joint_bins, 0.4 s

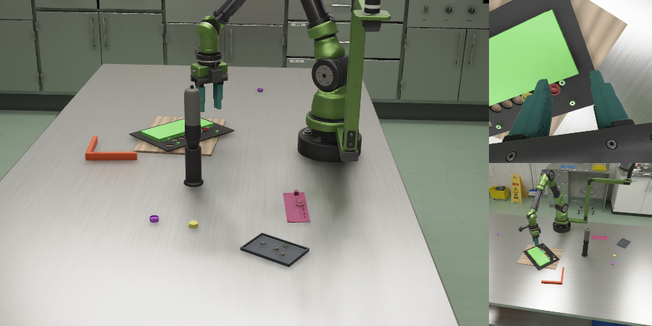R joints 37 21 16 117 -21 51 -154, 336 -141 74, 0 1 -100, -82 -57 -1, 44. Camera 156 1829 712, 4 -92 -38, -100 -4 1

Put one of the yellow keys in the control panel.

159 135 107 112 134 135 122 119
